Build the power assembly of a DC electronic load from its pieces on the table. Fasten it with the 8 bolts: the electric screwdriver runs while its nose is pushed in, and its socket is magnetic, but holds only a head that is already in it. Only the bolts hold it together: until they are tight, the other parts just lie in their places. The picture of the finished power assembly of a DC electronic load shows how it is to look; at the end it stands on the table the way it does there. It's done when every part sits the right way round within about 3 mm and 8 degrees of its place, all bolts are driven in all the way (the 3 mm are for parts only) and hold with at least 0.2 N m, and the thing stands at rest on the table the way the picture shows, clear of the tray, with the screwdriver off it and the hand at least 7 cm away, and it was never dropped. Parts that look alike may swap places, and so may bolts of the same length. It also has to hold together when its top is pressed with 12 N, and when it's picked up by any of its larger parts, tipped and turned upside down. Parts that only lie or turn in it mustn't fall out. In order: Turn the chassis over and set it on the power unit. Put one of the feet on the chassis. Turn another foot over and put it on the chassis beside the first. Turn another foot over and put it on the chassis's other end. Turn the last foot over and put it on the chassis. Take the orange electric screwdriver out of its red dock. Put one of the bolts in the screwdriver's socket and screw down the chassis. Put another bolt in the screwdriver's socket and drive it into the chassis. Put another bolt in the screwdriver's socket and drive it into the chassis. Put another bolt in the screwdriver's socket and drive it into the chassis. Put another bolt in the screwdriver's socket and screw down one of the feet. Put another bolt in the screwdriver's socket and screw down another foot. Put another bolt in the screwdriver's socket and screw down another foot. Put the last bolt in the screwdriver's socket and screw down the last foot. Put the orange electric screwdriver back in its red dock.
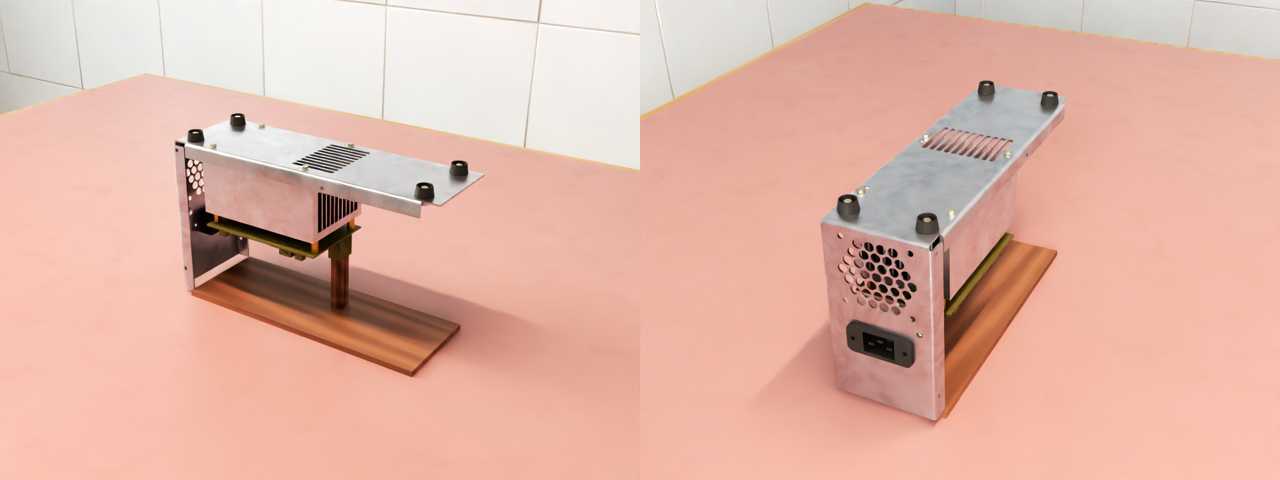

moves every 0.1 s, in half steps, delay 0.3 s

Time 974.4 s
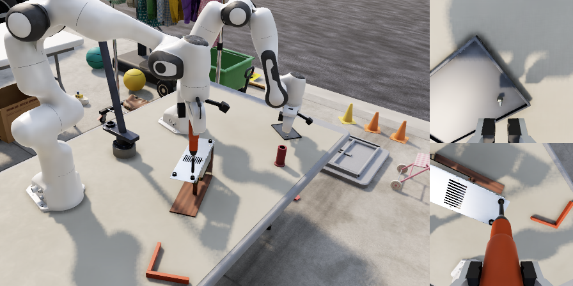C532 R492665525502600499520499402034e375591547 L600747674499600499470499405011e529608680

hold
hold
hold
hold
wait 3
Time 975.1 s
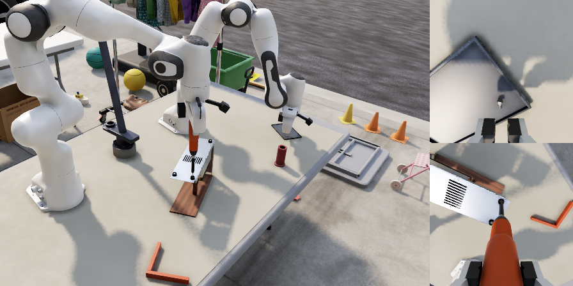C532 R492665525502600499520499402034e375591547 L600748674500600499470499405011e530609680

hold
hold
hold
hold
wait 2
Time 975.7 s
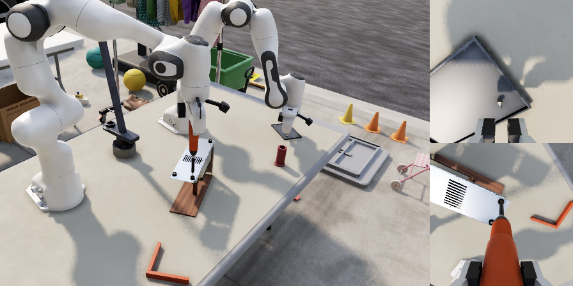C532 R492665525502600499520499402034e375591547 L600748674500600499470499405011e530609680

hold
hold
hold
hold
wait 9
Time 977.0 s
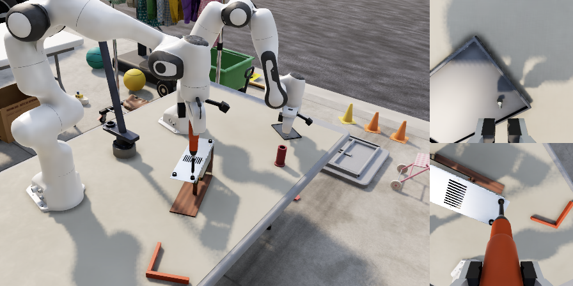C532 R492665525502600499520499402034e375591547 L600748674500600499470499405011e530609680

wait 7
R500500500 L500502500e502502506
R500504500 L501508502500494500500
R501506502 L502516503500490500500
R500506503 L503518500500492500500
R498504501 L501516502500496500500
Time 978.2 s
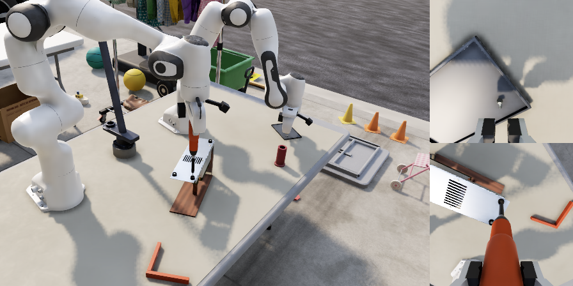C532 R492666525502600499520499402034e375591547 L600748674500600499470499405011e530609680

R500502500 L500512500
R500502500 L500510500
R500502500 L502506499
R499504498 L500504500
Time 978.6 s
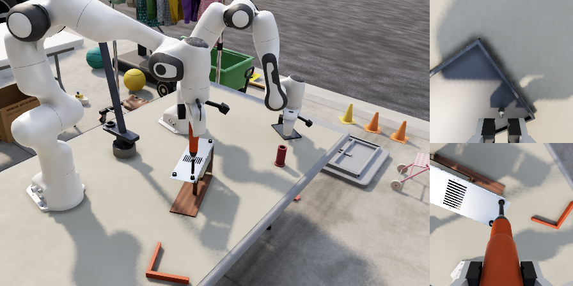C532 R492667525502600499520498402034e375591547 L601751674500600499475499403011e533611680

L500504500
R500502500 L500506500
R500500500 L501506502
R500502500 L501504502
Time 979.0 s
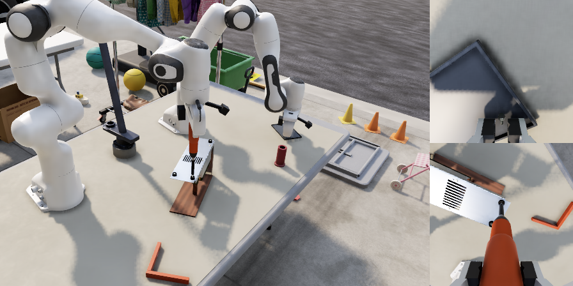C532 R492668525502600499520499402034e375591547 L601753674500600499476499403011e534612680

R502502499 L501502502
L500502500500498500489
hold
R500504500
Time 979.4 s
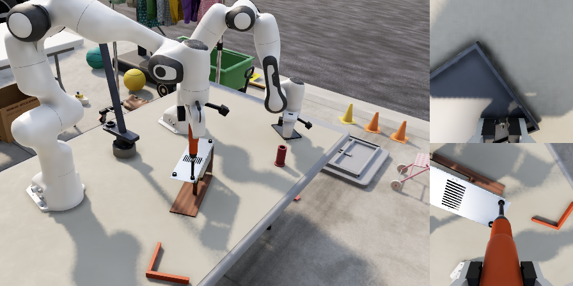C532 R492668525502600499520499402034e375591547 L601754674500600499476499403011e535613680

hold
hold
R500502500
hold
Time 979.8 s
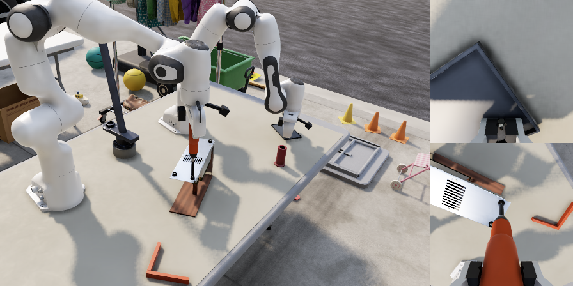C532 R492669525501600499520499402034e376591546 L601754674500600499476499403006e535613680

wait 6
L504502502
L511502504
L512502506
L505502504500500500514
L501502502500500500505
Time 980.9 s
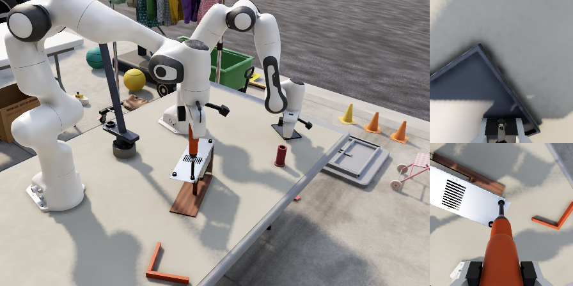C532 R492668525501600499520499402034e376591546 L601754674500600499476499403006e535613680

hold
hold
hold
hold
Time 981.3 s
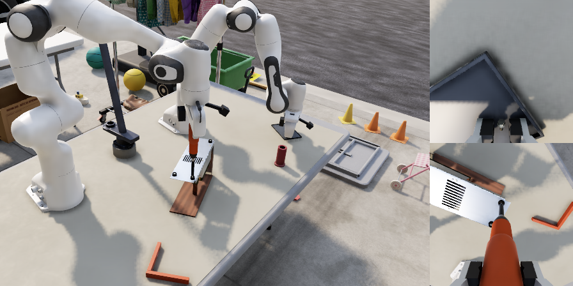C532 R492668525501600499520499402034e375591546 L603754675500600499476499403011e535613680

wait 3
L500492500
L498480501
L496470501
L488470501
L487478503
hold
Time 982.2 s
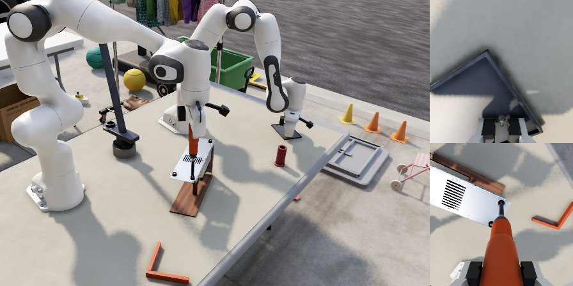C532 R492668525501600499520499402034e376591546 L602752675500600499476499403011e534612680

hold
L499502498500500500503
hold
hold
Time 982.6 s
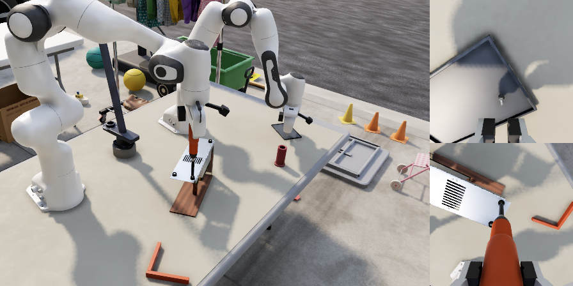C532 R492668525501600499520499402034e376591546 L601748675500600499476499403011e530609681

L500500500500500500495
hold
hold
hold
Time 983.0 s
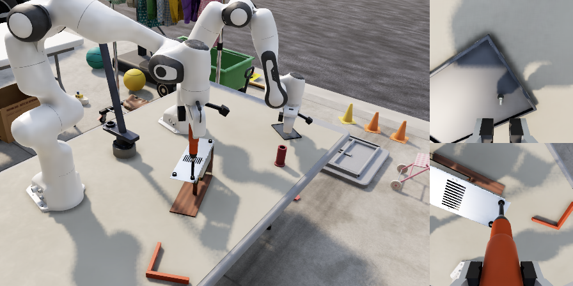C532 R492668525501600499520499402034e376591546 L601748675500600499476499403014e530609681

hold
hold
hold
hold
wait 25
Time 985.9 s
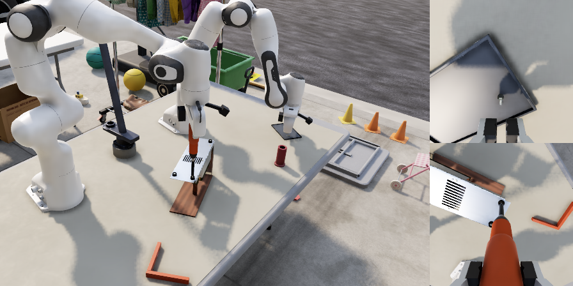C532 R492668525501600499520499402034e375591546 L601748675500600499476499403008e530609681

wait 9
R500502500 L500502500
R500498500 L501508502500498500500
R500494500 L500516503500496500500
L498518501
L500514500
L500512500
